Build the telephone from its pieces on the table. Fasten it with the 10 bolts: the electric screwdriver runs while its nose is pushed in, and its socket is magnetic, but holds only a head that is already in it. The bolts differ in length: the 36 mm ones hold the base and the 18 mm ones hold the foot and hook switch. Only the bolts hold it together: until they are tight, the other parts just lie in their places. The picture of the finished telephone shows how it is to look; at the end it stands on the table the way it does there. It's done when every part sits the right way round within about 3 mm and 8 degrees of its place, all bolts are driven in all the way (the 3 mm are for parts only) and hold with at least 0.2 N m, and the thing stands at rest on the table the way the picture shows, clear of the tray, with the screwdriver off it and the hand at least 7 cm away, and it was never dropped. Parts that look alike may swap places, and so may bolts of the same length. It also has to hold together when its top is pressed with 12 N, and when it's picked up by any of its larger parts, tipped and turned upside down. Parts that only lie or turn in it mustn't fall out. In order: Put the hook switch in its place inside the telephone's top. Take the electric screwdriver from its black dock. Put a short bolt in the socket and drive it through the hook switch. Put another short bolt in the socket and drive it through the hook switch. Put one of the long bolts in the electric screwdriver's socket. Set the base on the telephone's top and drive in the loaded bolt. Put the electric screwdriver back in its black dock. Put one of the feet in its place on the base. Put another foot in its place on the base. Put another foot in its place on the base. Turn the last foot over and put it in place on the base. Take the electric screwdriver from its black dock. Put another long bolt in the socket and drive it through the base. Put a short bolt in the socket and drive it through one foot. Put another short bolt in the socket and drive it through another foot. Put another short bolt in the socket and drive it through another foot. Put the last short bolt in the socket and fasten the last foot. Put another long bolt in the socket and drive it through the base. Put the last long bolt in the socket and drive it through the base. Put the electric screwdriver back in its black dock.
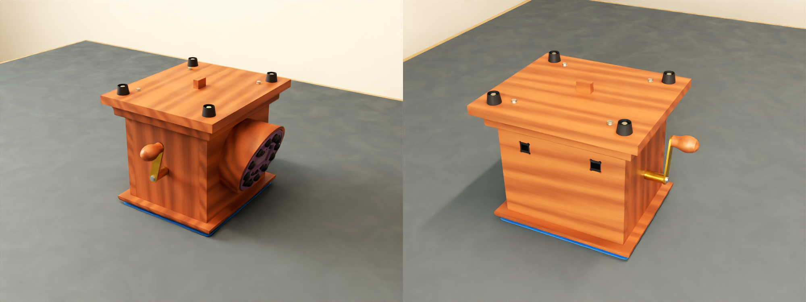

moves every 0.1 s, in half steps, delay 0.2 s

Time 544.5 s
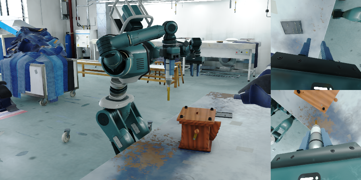C514 R539563583498600499543500410031e468528573 L596591713501600500418501557032e588557783

hold
hold
hold
hold
hold
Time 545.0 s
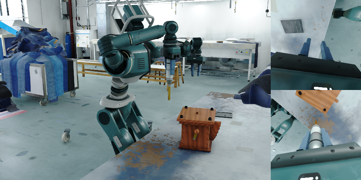C514 R540563584498600499543500410031e468528574 L597591714501600500418501557032e589557785

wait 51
L500500500500500500497
L504506501
L512516501500498500497
L524528499500494500500
L534540499500492500497
